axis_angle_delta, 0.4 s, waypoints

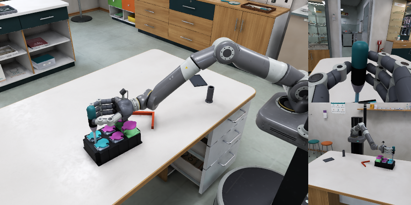R 643 714 226, 31 95 0, 95 -31 0, 29, tips 0 -28 175, 30 25 177, 0 24 178, -30 24 178. Base. Camera -129 1197 915, 55 -61 -57, -74 -67 1

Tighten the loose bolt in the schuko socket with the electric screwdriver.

position: 0.0 0.0 -1.1; rotation: -0.97 0.22 -0.02 0.7; gripper: 1.5; thumb: 0.0 2.3 -0.9; index: 0.0 -1.3 -0.4; middle: 0.0 -1.4 -0.5; ring: 0.0 -1.6 -0.5
